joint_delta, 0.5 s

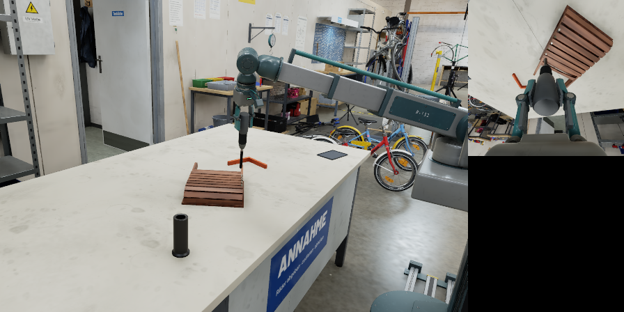R joints -35 104 155 155 -16 -103 59, 702 371 271, 15 -23 -96, 48 87 -13, 36. Torso joints 580. Base. Camera 84 1383 540, 51 -80 -31, -83 -55 4

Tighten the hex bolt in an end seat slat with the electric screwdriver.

R501491498498499509502490 B500500500
